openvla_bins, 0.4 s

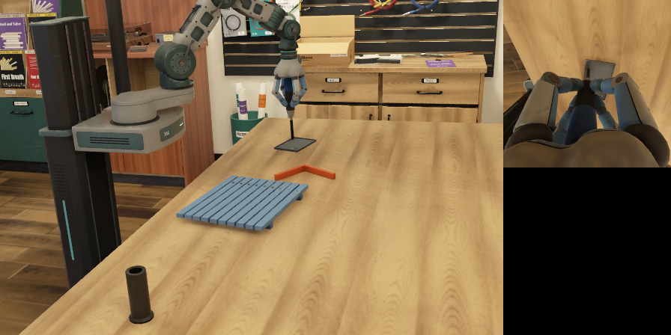R 142 -240 2201, 6 95 32, 34 28 -90, 24, tips 0 -22 155, 20 0 155, 0 21 155, -21 0 155. Base. Camera 1400, -5 -94 -32

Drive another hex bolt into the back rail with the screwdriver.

126 123 122 133 129 126 15 128 128 128 128 128 128 128 128 129 128 128 128 128 128 128
